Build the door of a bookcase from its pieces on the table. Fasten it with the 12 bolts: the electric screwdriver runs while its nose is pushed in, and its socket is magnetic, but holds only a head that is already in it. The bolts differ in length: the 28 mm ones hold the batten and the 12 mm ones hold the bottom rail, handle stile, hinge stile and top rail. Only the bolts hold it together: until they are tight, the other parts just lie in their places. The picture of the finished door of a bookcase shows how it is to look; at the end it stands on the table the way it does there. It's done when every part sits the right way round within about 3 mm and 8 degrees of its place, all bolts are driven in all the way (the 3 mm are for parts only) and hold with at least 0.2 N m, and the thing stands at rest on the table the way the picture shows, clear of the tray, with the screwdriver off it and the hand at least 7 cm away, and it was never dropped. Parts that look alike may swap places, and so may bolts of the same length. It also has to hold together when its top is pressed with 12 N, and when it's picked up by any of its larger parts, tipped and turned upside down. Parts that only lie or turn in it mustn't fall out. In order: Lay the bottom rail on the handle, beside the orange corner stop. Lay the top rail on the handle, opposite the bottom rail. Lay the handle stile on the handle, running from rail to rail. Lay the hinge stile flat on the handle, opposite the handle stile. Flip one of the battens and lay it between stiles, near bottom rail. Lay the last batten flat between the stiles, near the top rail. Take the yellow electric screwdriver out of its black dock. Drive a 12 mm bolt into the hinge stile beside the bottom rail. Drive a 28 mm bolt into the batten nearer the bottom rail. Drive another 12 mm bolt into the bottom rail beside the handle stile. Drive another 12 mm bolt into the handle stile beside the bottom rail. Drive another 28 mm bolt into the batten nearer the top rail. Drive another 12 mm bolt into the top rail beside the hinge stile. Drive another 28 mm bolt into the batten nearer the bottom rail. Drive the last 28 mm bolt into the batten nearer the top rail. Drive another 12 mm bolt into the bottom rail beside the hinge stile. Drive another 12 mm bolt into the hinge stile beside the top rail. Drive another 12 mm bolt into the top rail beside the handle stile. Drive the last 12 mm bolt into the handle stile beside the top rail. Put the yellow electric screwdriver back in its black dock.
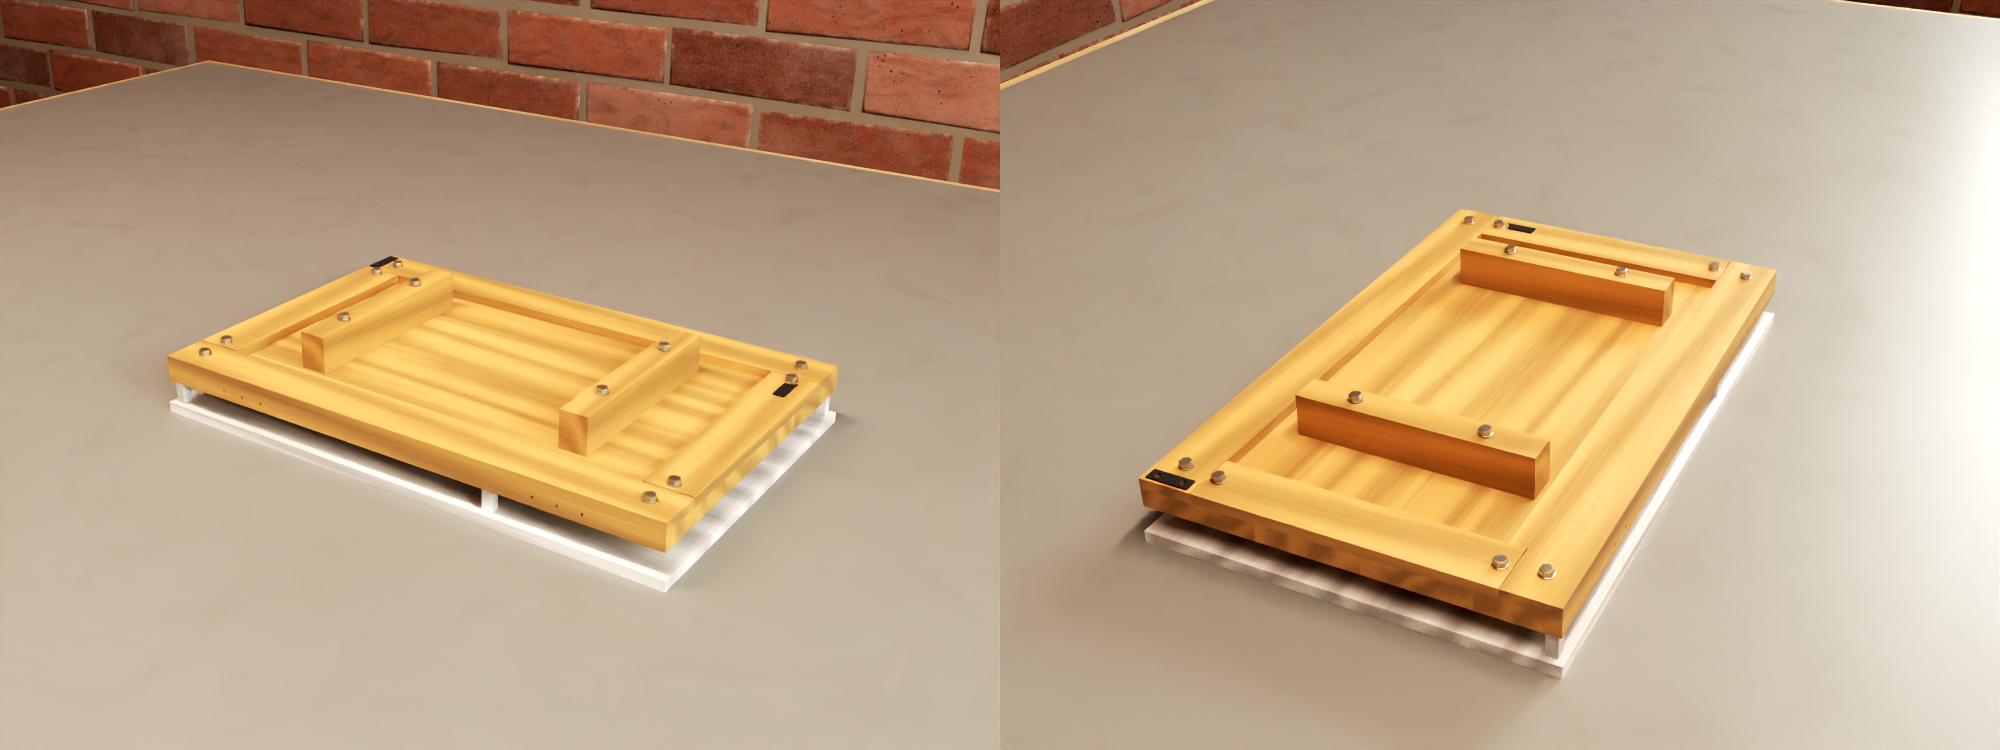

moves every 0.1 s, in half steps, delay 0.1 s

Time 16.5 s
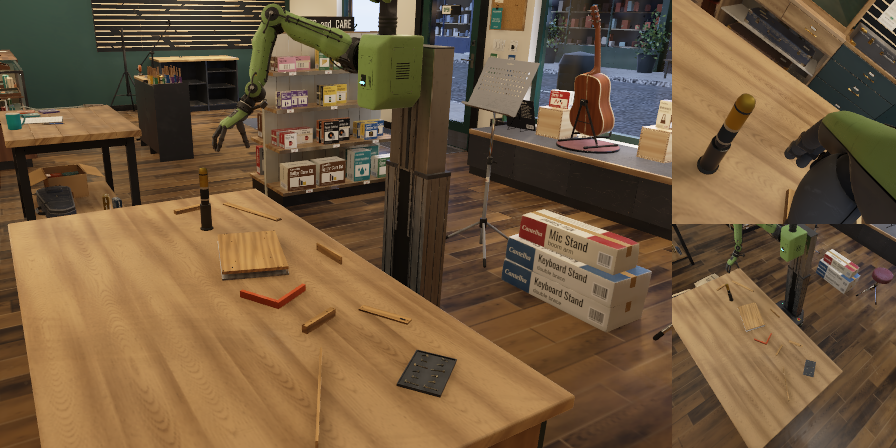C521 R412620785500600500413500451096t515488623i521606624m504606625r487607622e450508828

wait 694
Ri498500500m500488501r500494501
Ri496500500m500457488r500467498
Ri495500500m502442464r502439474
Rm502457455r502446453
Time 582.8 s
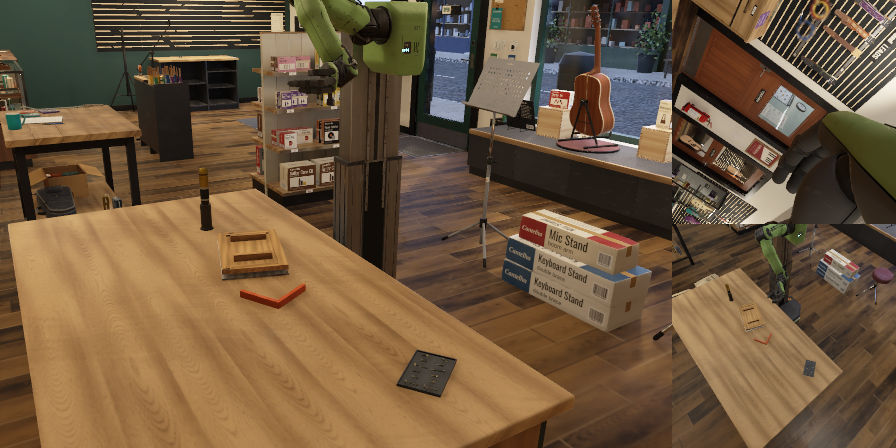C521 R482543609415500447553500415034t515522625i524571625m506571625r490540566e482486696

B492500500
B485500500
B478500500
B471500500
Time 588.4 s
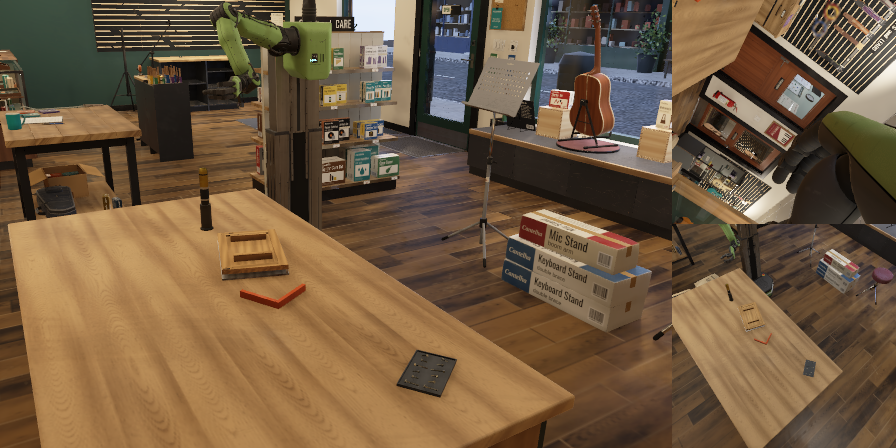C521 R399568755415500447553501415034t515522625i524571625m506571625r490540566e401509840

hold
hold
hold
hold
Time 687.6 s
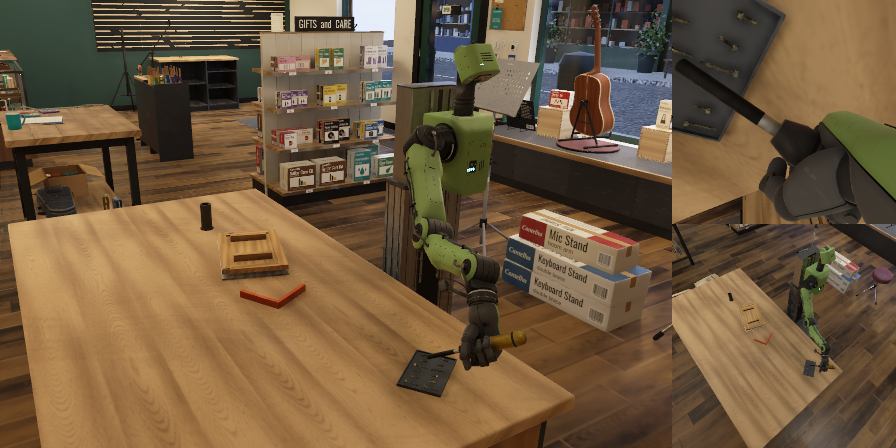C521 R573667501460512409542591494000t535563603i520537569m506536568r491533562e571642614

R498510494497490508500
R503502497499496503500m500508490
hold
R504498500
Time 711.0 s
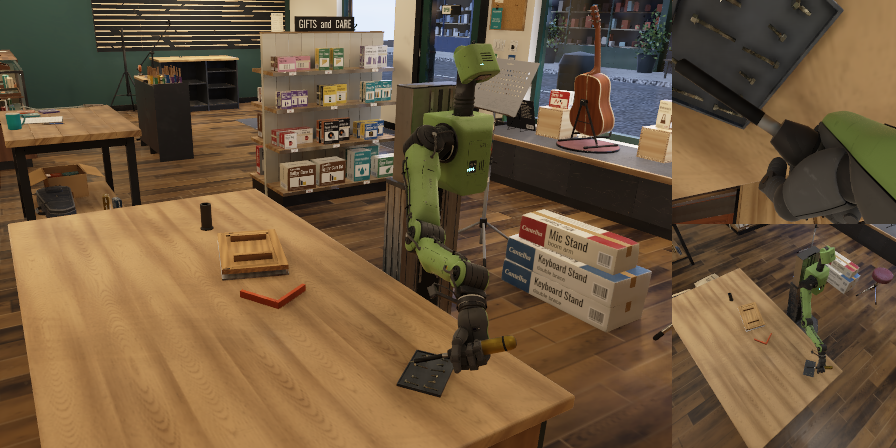C521 R569667500465502406534593489000t535563603i520537569m505536568r491533562e567645617

hold
Rm500507490
hold
hold
hold
Rm501508490
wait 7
Rm500507490
hold
hold
hold
hold
hold
Rm499508490
hold
hold
hold
hold
hold
hold
Rm500507490
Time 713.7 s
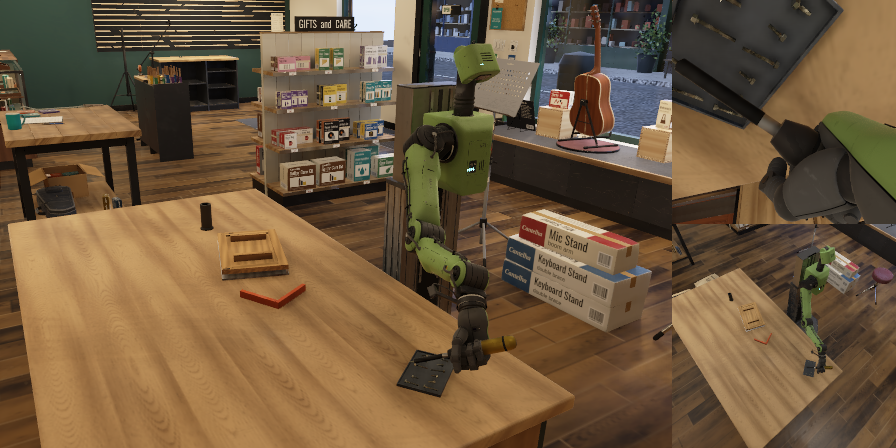C521 R569667500465502406534593489000t535563603i520537569m505536568r491533562e567645617

hold
hold
Rm501508490
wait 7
Rm500507490
hold
hold
R502492499500500500500
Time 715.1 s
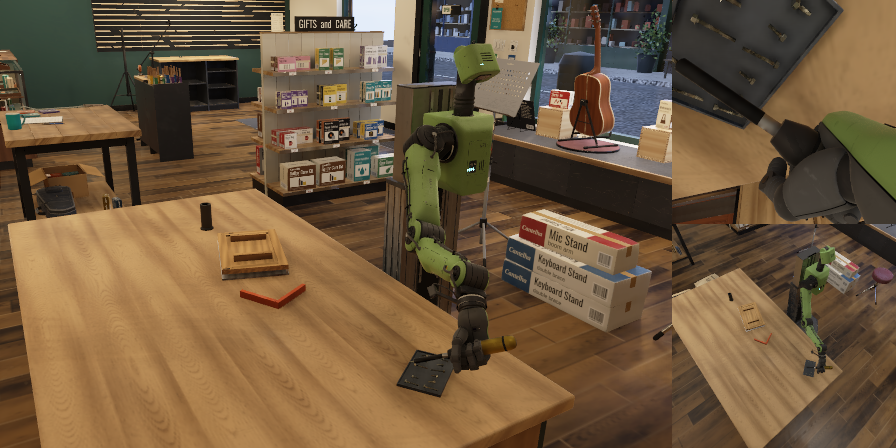C521 R569667500465502406534593489000t535563603i520537569m506536568r491533562e567645617

R502474499
R502456499
R504450500500502500500m499508490
R503458503r500508492
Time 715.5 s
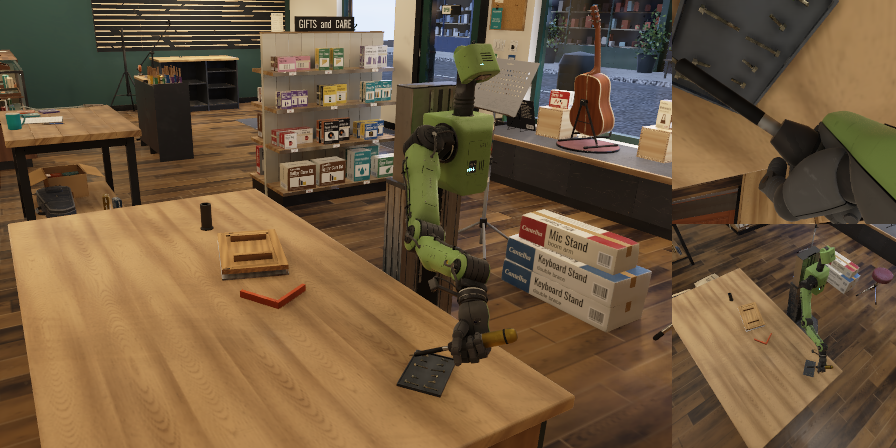C521 R569661500464501407534593488000t535563603i520537569m506536568r491533562e566645616

R503476501
R503490501
hold
hold
hold
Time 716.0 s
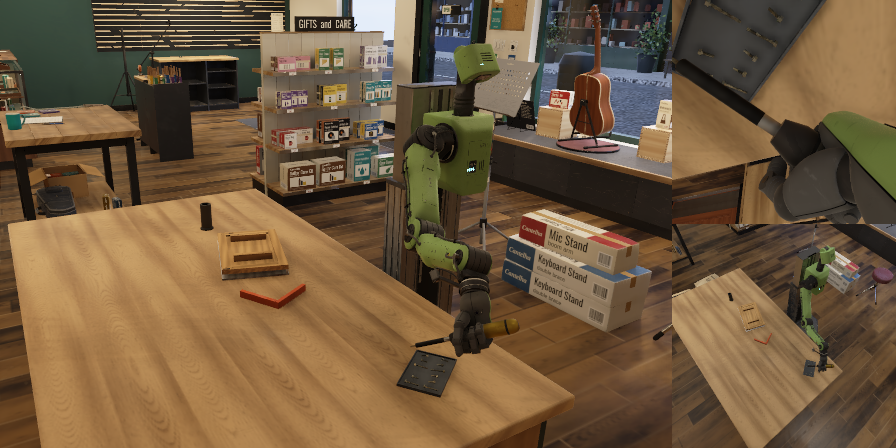C521 R569657500464501407534593488000t535563603i520537569m505536568r491533562e566644616

Rm500508490
Rr499509493 B494500500
B485500500
B473500500
Rm501507490 B463500500
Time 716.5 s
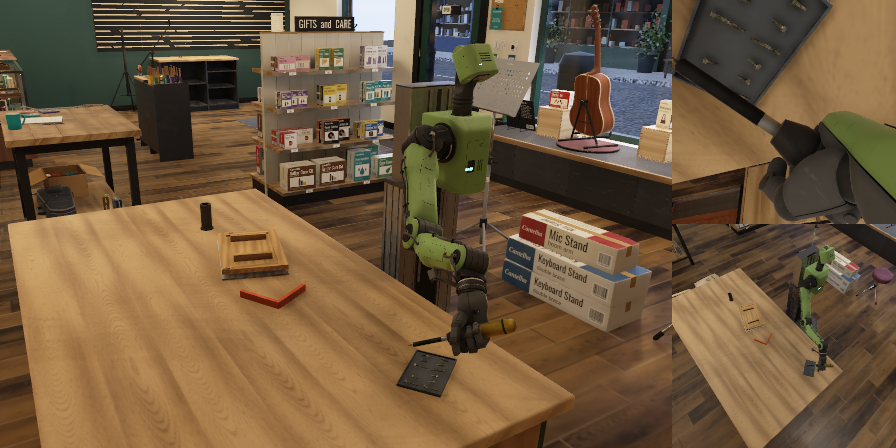C521 R567658503464501407534593488000t535563603i520537569m505536568r491533562e564644618

B452500500
B445500500
B438500500
B434500500
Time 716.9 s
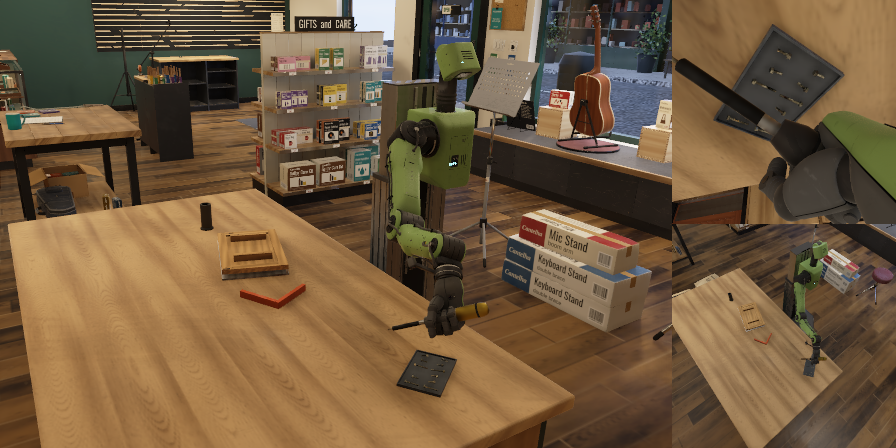C521 R557657521464501407534593488000t535563603i520537569m506536568r491533562e555644634

B431500500
B430500500
B431500500
Rm500508490 B434500500
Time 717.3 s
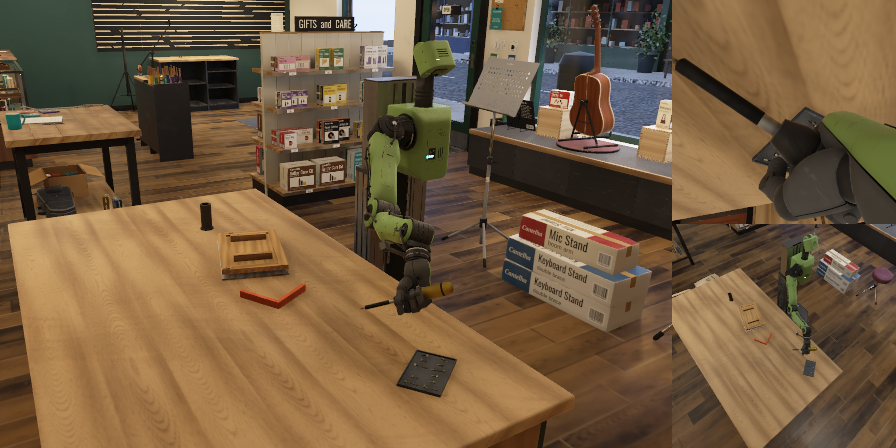C521 R542657546464501407534593488000t535563603i520537569m506536568r491533562e541644658

B439500500
B447500500
B455500500
B465500500
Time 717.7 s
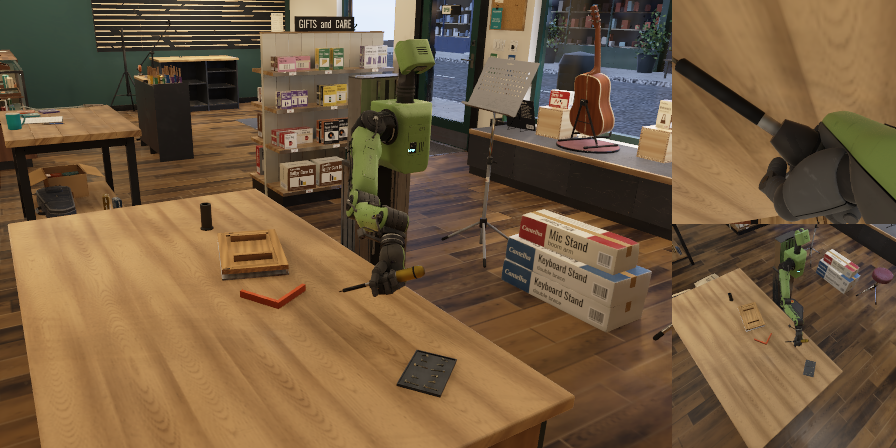C521 R530657567464501407534593488000t535563603i520537569m506536568r491533562e528644681

Rm499507490 B475500500
B486500500
R501502497 B495500496
R485502500503504501500 B500500484
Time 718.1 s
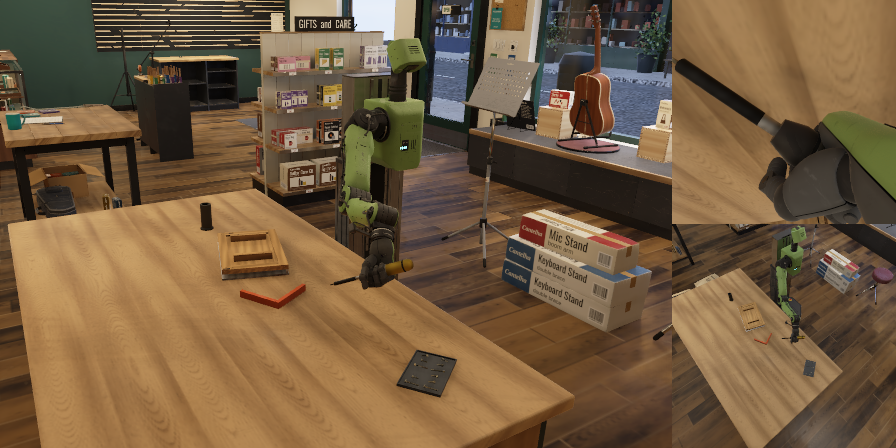C521 R525657575464501407534593488000t535563603i520537569m505536568r491533562e523644691

R452500505501510502500 B501500466
R415500515501516502500 B501500449
R400500524499518503500 B500500437
R413500525499516503500m500508490 B500500431
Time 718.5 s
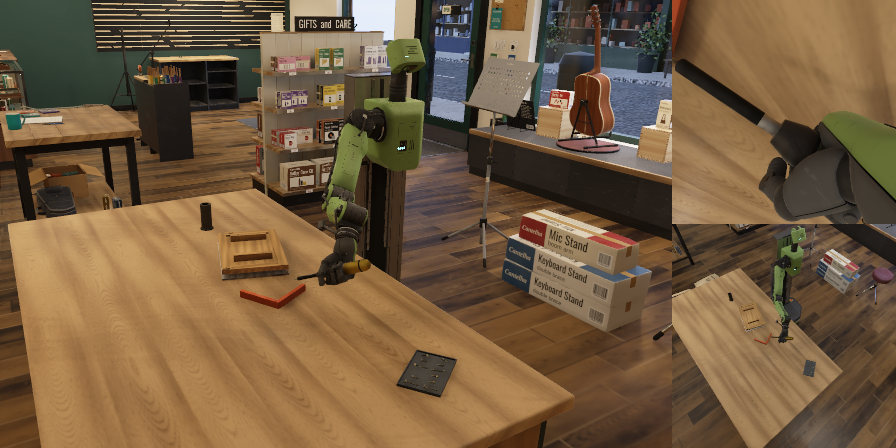C521 R490657583447500415529594482000t535563603i520537569m505536568r491533562e509644695

R442500522499512503500 B500500430
R476498514 B500500436
R508498499502500499500 B500500445
R538496482501494497500 B500500460
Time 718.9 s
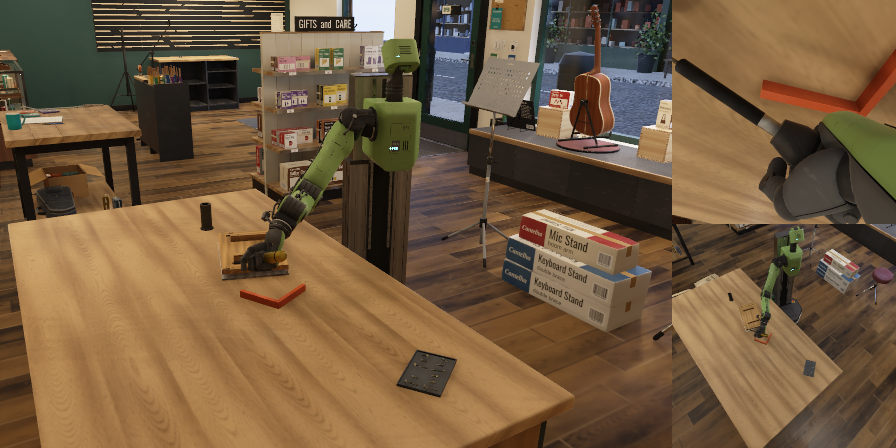C521 R440658606427498432522594474000t535563603i520537569m505536568r491533562e483644711

R565496463500488496500m501508490 B500500478
R587496449502482495500
R589494448503482497500
R569496463501486497500
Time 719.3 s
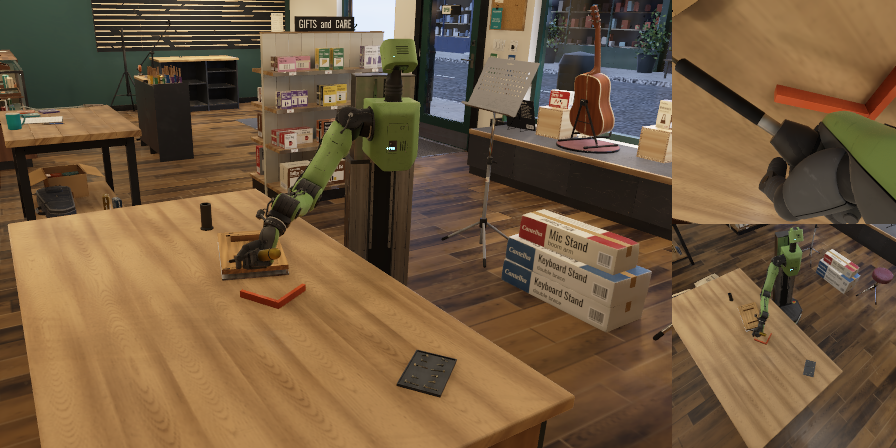C521 R442657604430501429525594476000t535563603i520537569m506536568r491533562e482644713

R539496480499492498500
R518500491501496497500
hold
hold
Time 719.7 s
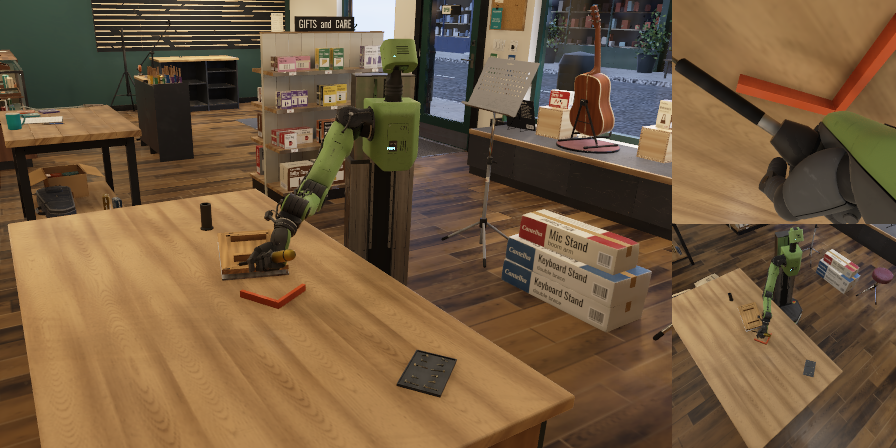C521 R450657600433501425527594477000t535563603i520537569m506536568r491533562e487644710

Rm500508490
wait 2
R501498502m499508490
hold
R501488502497500497500
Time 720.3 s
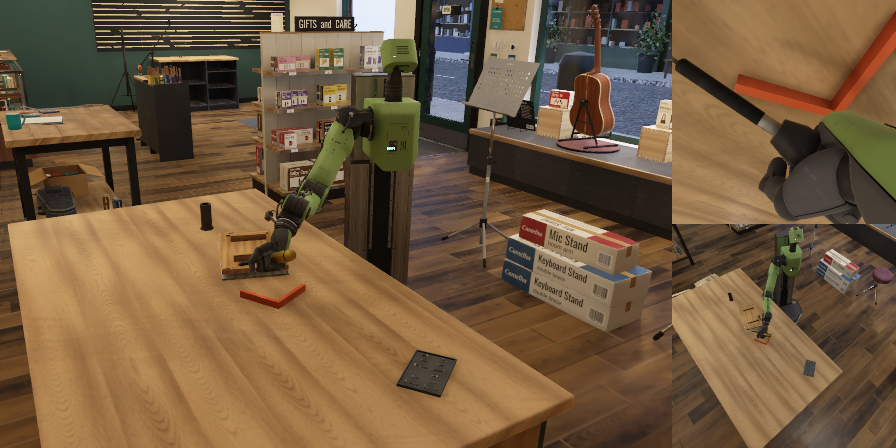C521 R450657600433501425527594477000t535563603i520537569m506536568r491533562e488644709

R501474502490502496500
R500458504481504495500
R500446511475504493500r499509493
R504440516470504491500
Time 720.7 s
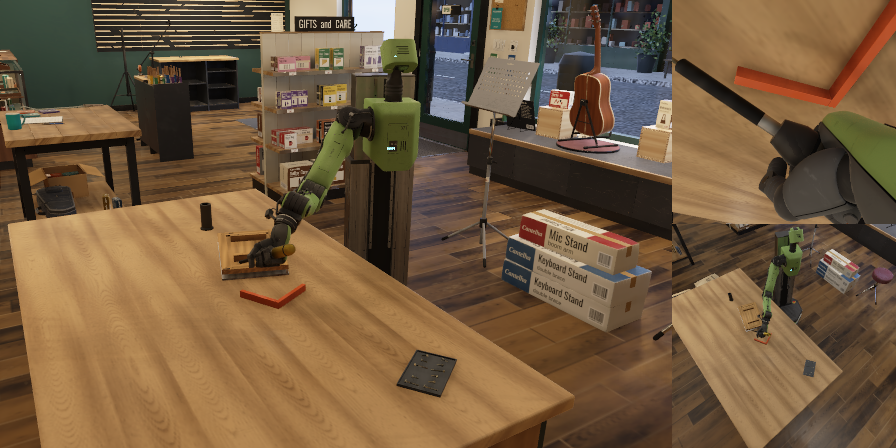C521 R449653601432497427528591470000t535563603i520537569m505536568r491533562e486645711

R508440520469504489500
R511444526467502488500m500508490
R510450530466500486500
R512460534467498483500
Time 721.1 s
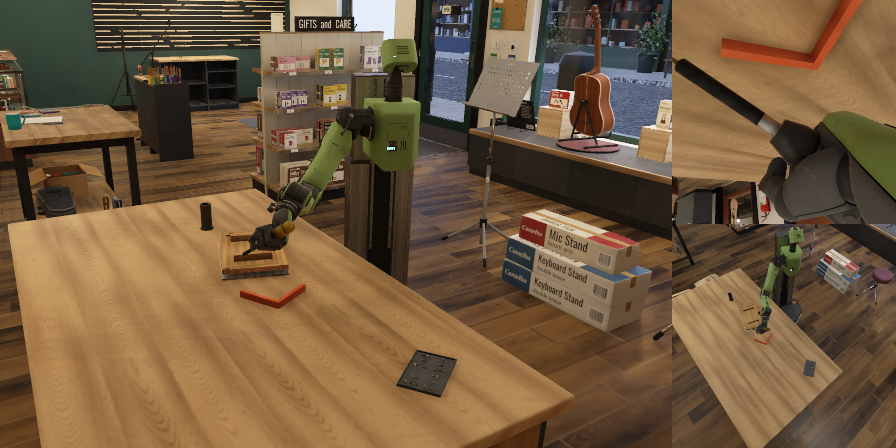C521 R450640605429486431533580450000t535563603i520537569m505536568r491533562e481648717

R513464536469496482500m501508490
R511470537471494482500
R510472535471492482500
R510478535473488481500
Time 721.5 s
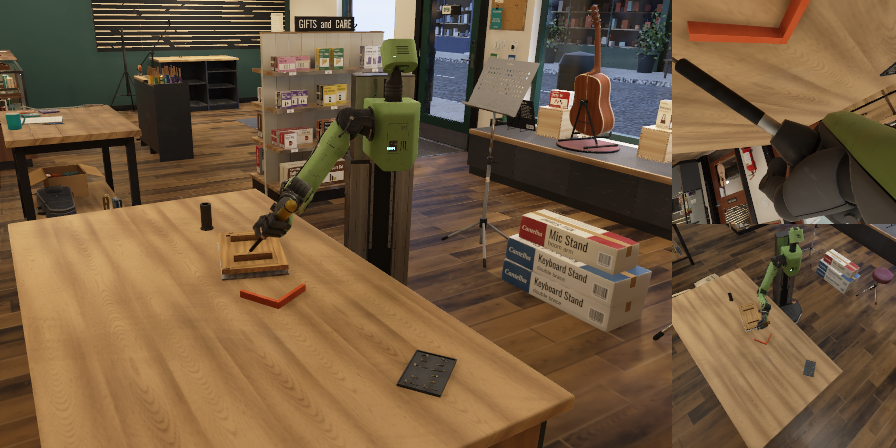C521 R452633613428478433543562434000t535563603i520537569m506536568r491533562e473651727

R509482533475484480500
R510488530476480479500
R511492528479476481500
R513496527483472481500
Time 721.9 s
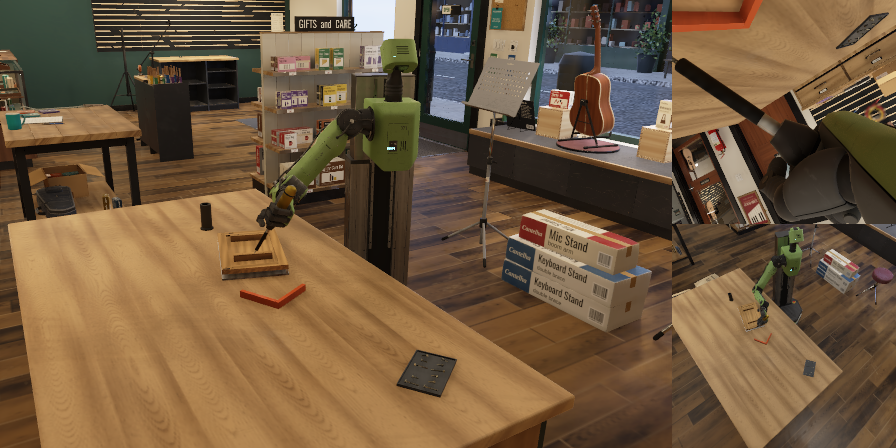C521 R454629619432475431557541429000t535563603i520537569m506536568r491533562e462649737

R512500525488470481500m500508490
R512504525493470483500
R514506523498468484500
R514510523499468483500m499508490
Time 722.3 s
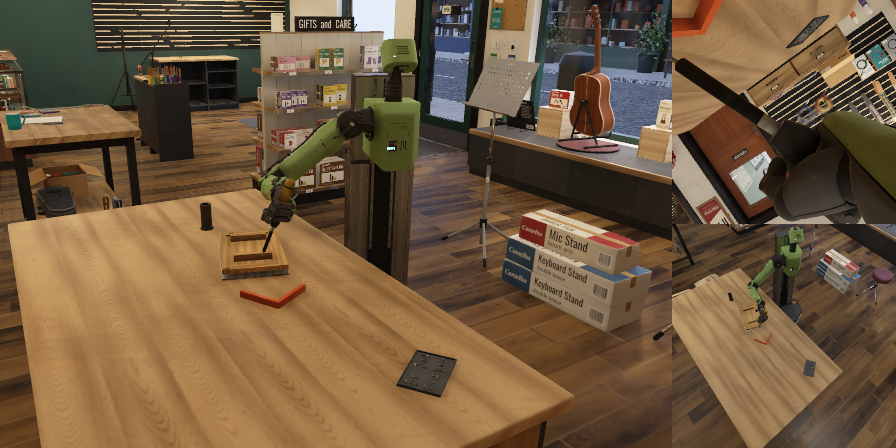C521 R457629623444476420575526440000t535563603i520537569m506536568r491533562e452642747

R513512521504468483500
R512516523507466484500
R511520526509468485500
R511526528514468486500
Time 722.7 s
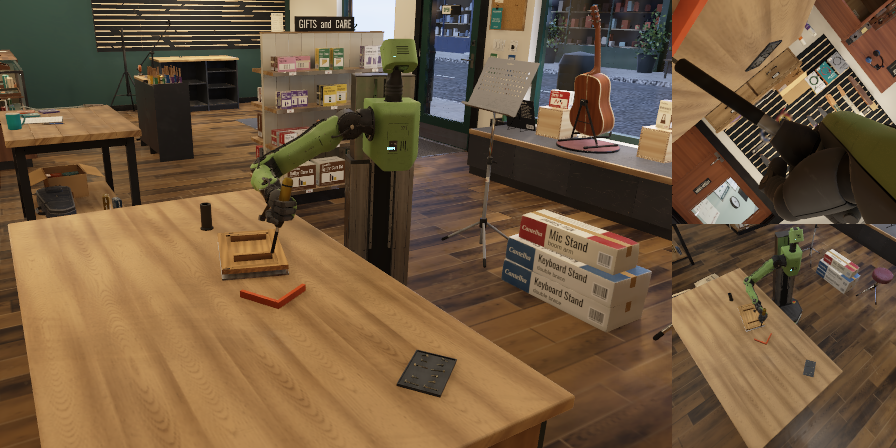C521 R460632627462482409590516459000t535563603i520537569m505536568r491533562e445633752

R510530530516470487500
R508534531518474486500m500508491
R506530530519478488500
R507528527517482489500
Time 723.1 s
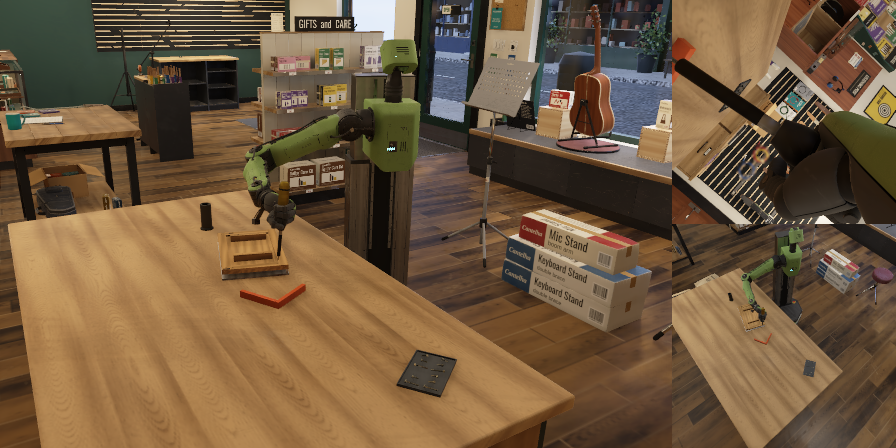C521 R463639632481495402598510481000t535563603i520537568m505536568r491533562e440625755

R507522521516488491500
R503512514511494495500
R503504507506496498500
hold
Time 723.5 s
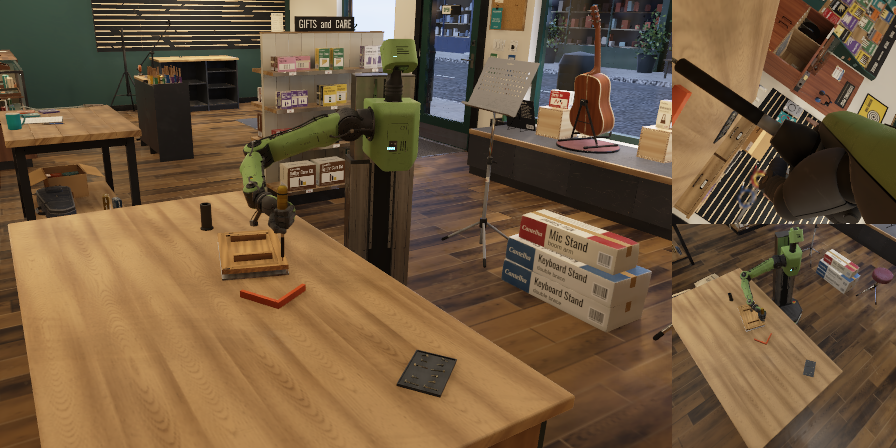C521 R464644637491505401599505491000t535563603i520537569m505536568r491533562e439621757

hold
R500498500
hold
Rm501508491
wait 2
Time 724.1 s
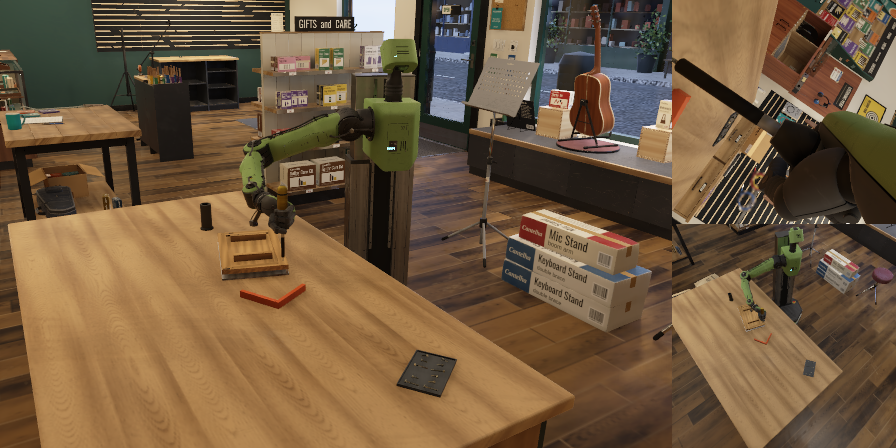C521 R465644637492506401600505492000t535563603i520537568m505536568r491533562e439621757

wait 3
Rm500508491
hold
hold
Ri501510489m499508491
hold
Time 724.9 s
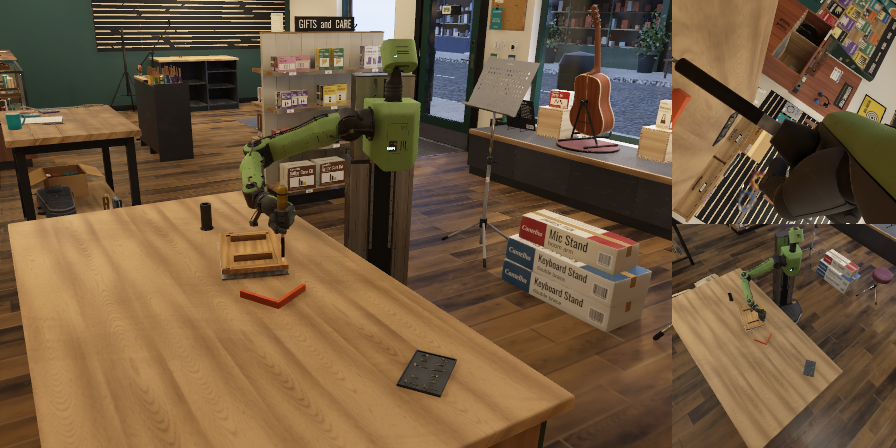C521 R465644637492506401600505492000t535563603i520537569m505536568r491533562e439621757

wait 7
Rm501507491
hold
hold
hold
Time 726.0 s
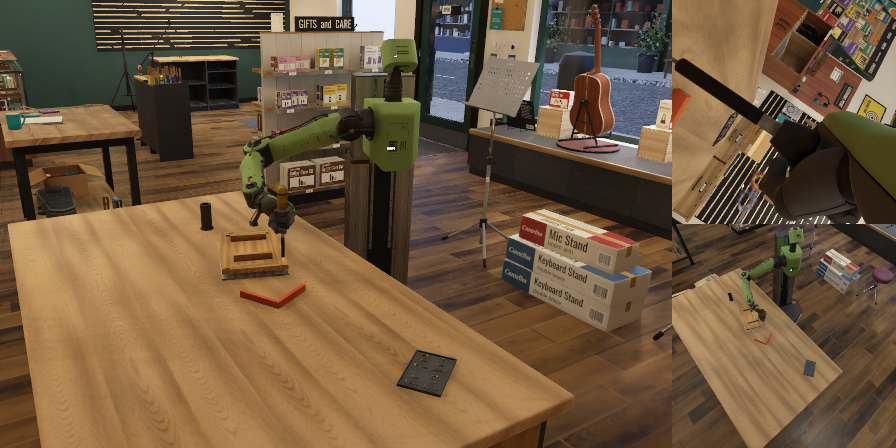C521 R464644637492506401600505492000t535564603i520537569m506536568r491533562e439621757

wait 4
Rm500507490
hold
hold
hold
Ri502509488m499508491
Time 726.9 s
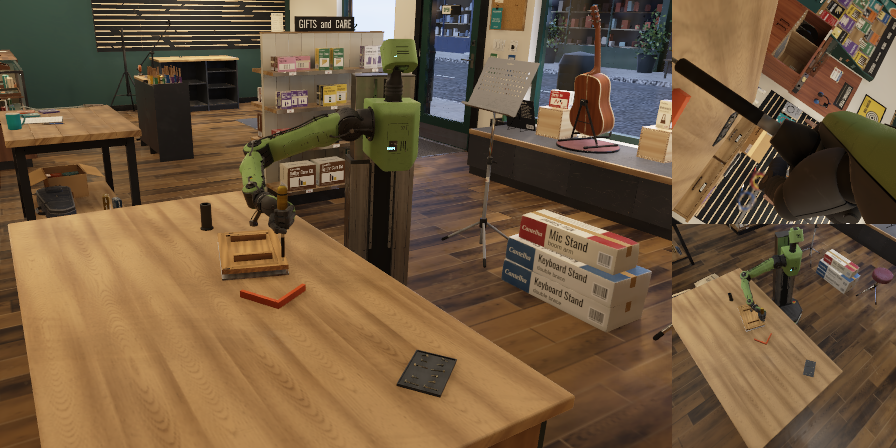C521 R465644637492506401600505492000t535564603i520537568m505536568r491533562e439621757

hold
hold
hold
hold
Rm500508491
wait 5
Ri501510489
hold
hold
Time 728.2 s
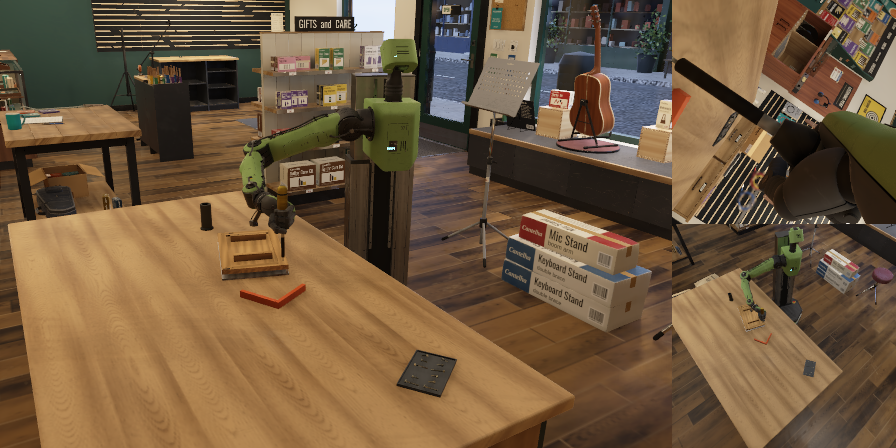C521 R465644637492506401600505492000t535564603i520537569m505536568r491533562e439621757

hold
Rm501508491
hold
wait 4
Rm500508491
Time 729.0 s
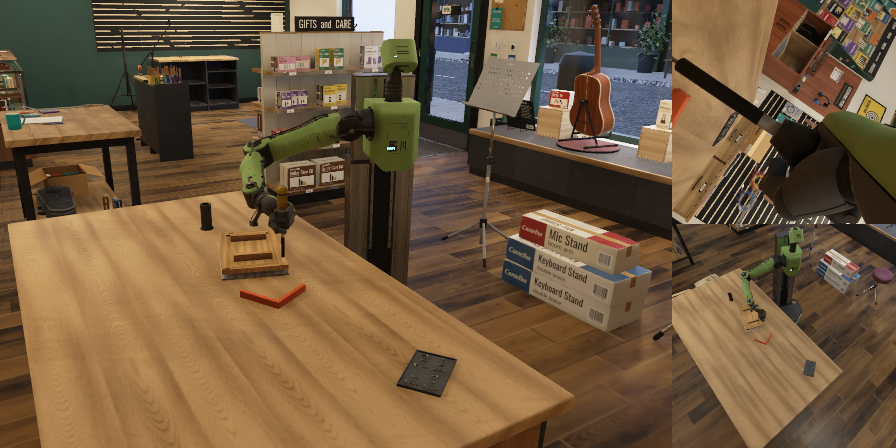C521 R465644637492506401600505492000t535564603i520537569m506536568r491533562e439621757

hold
hold
hold
Ri501509488m499508491
hold
Rr499508493
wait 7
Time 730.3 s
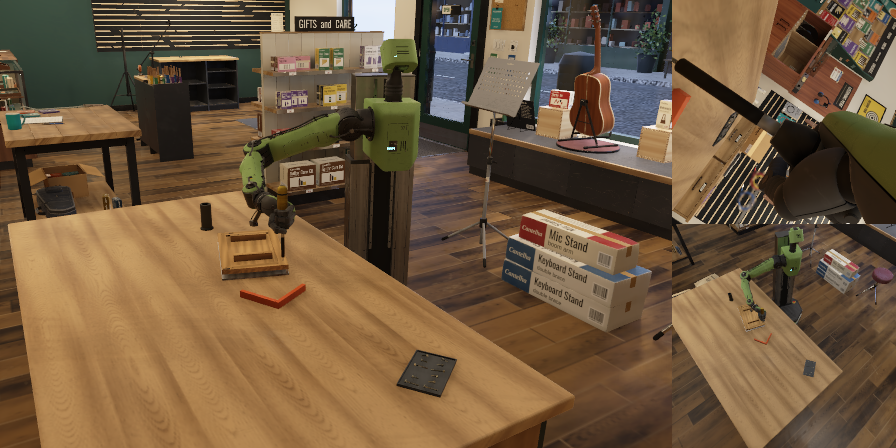C521 R465644637492506401600505492000t535564603i520537568m505536568r490533562e439621757

Rm501507491
hold
hold
hold
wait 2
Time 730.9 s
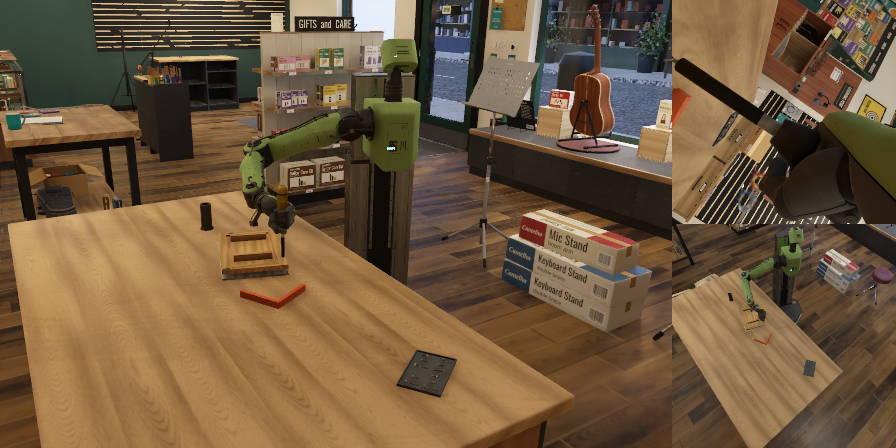C521 R464644637492506401600505492000t535564603i520537568m506536568r490533562e439621757

hold
Rm500508491
hold
Rr500509494
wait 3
Rm499507490
hold
hold
Rr499508493
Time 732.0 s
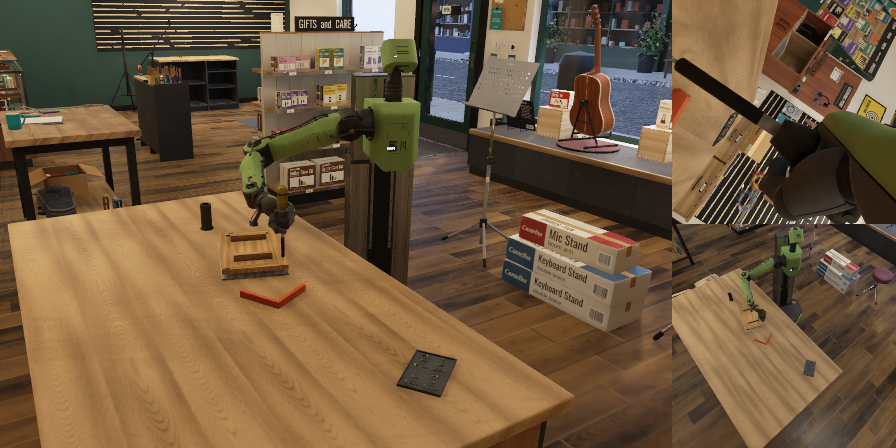C521 R464644637492506401600505492000t535564603i520537568m505536568r491533562e439621757

hold
Rm500508491
hold
hold
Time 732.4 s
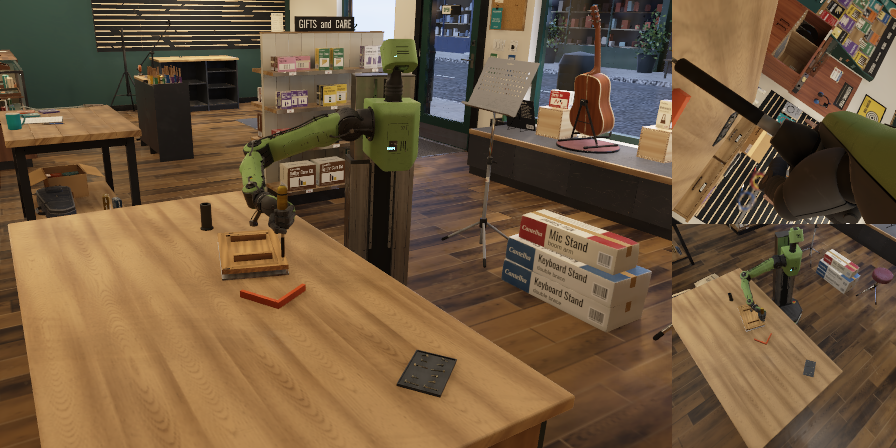C521 R465644637492506401600505492000t535564603i520537568m505536568r491533562e439621757

Ri502510489
hold
hold
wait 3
Ri501510489
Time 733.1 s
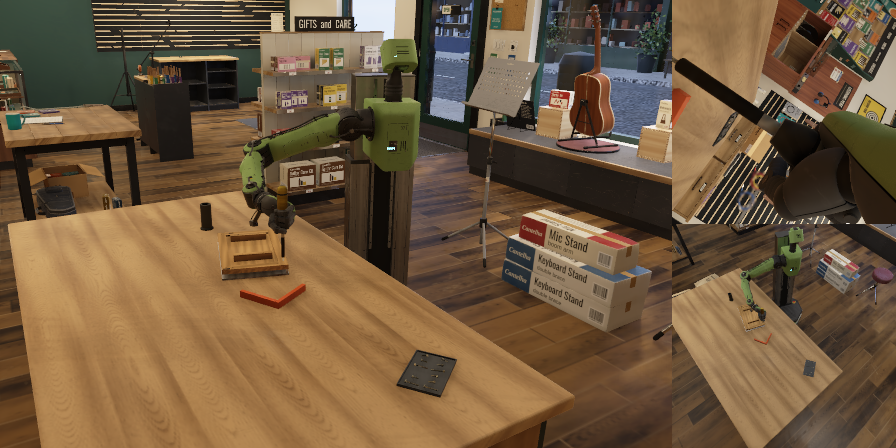C521 R465644637492506401600505492000t535564603i520537569m505536568r491533562e439621757

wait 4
Rm501508491
hold
hold
hold
Rm500508491
hold
Rr499509494
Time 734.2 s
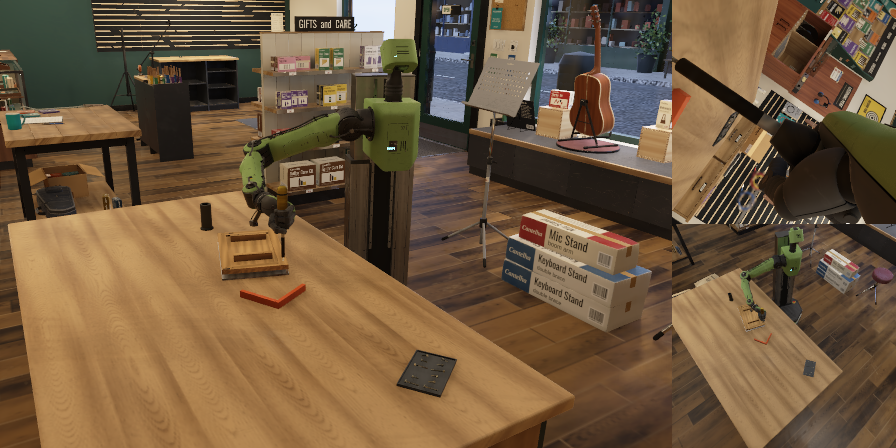C521 R465644637492506401600505492000t535564603i520537569m506536568r491533562e439621757

hold
hold
Rm499508491
Ri501509488
hold
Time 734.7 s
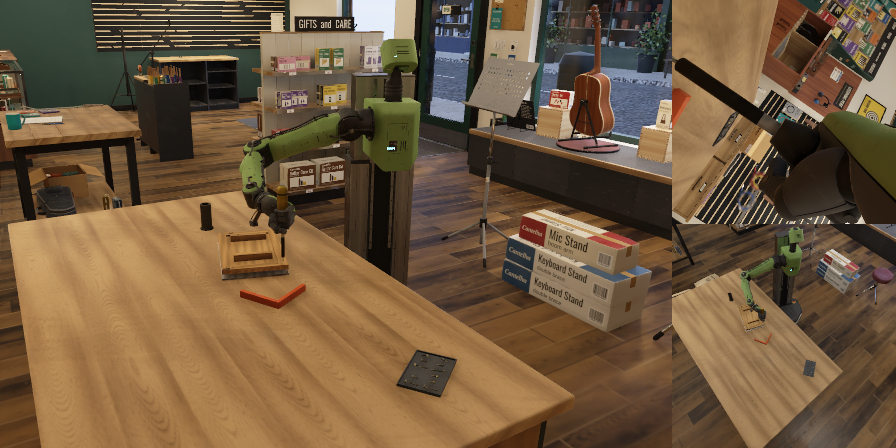C521 R465644637492506401600505492000t535564603i520537569m506536568r491534562e439621757

Rr499508493
hold
hold
Rm500507490
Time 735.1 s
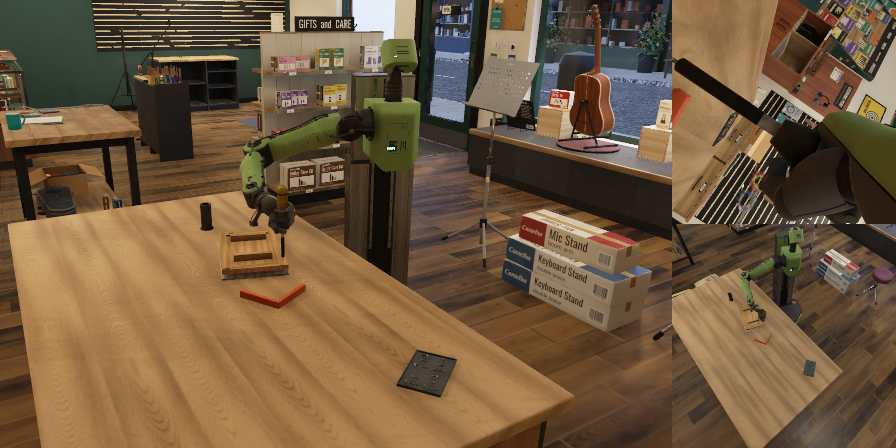C521 R465644637492506401600505492000t535564603i520537569m505536568r490533562e439621757

hold
Rr499508493
hold
hold
hold
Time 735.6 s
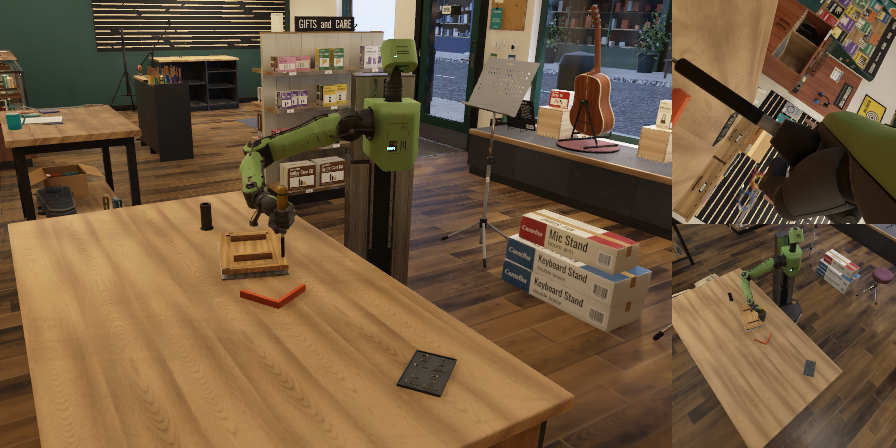C521 R465644637492506401600505492000t535564603i520537568m505536568r490533562e439621757

hold
hold
hold
Rm501508491
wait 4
Rm500508491
hold
hold
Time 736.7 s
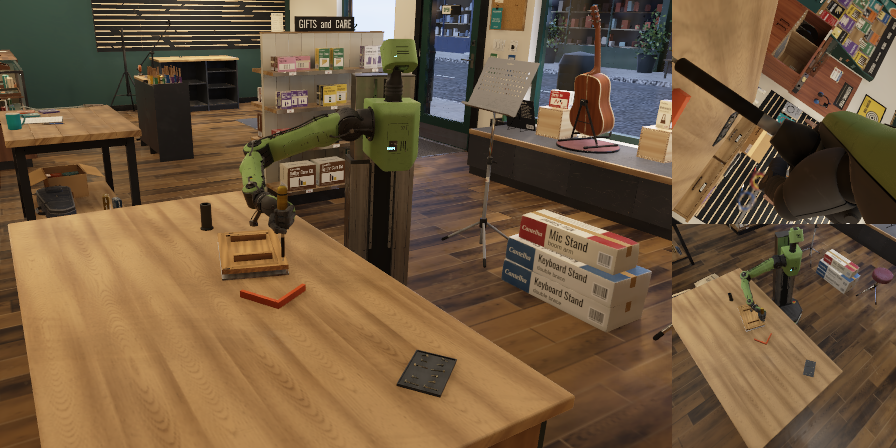C521 R465644637492506401600505492000t535564603i520537568m506536568r490533562e439621757

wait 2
Rr500508493
hold
Rm499508491
hold
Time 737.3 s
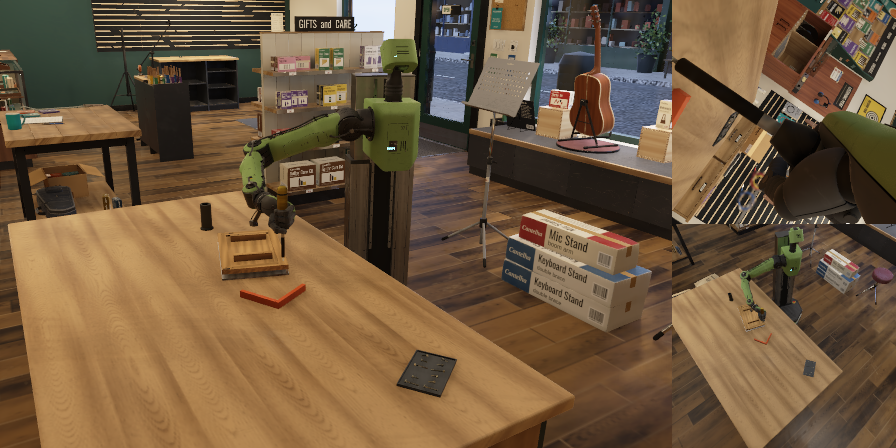C521 R465644637492506401600505492000t535564603i520537568m505536568r491533562e439621757

hold
hold
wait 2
Rm500508491
hold
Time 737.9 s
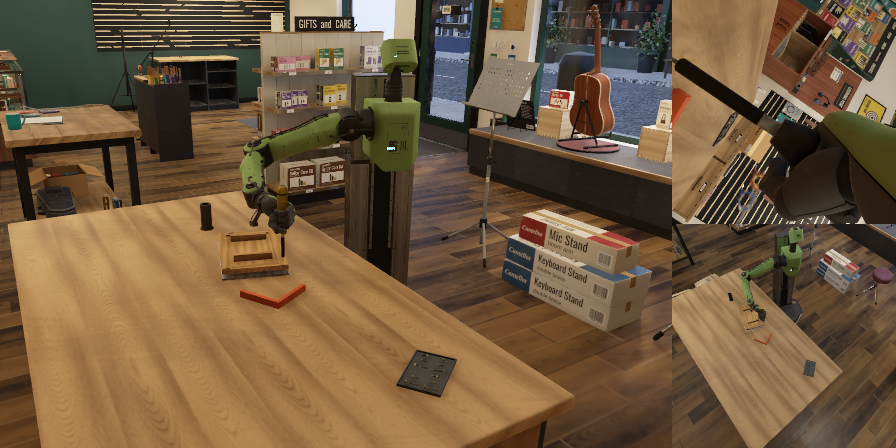C521 R465644637492506401600505492000t535564603i520537568m505536568r491533562e439621757

hold
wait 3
Rr499508494
hold
hold
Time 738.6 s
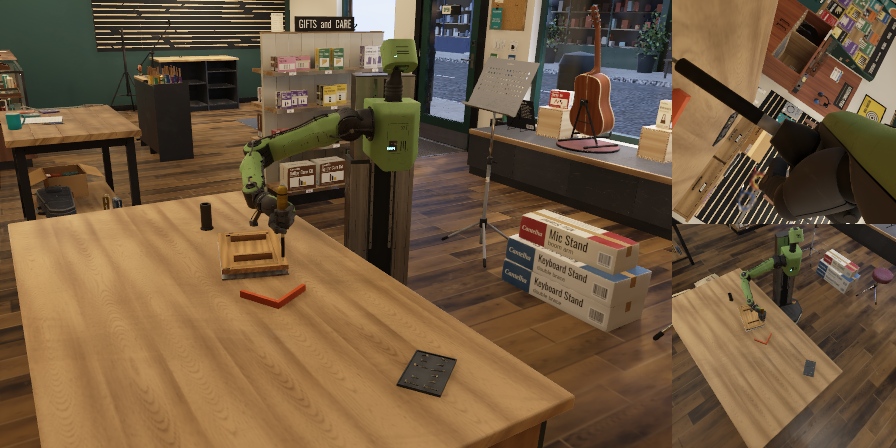C521 R465644637492506401600505492000t535564603i520537568m505536568r491533562e439621757

hold
Rm501508491
hold
hold
hold
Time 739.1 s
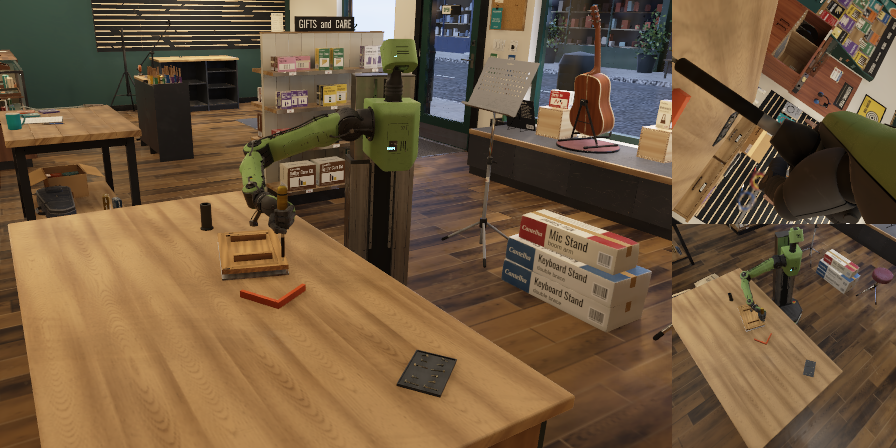C521 R464644637492506401600505492000t535564603i520537568m506536568r491533562e439621757

Ri502510489
hold
Rm500508491
hold
hold
Rm499507491r499508493
hold
hold
hold
Ri501509488
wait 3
Rm500507490
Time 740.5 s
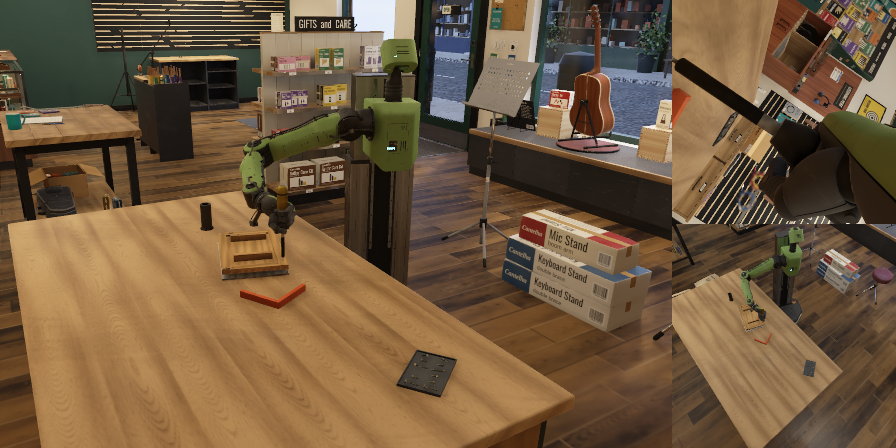C521 R465644637492506401600505492000t535564603i520537568m505536568r491533562e439621757

hold
hold
hold
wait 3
Rm500508491
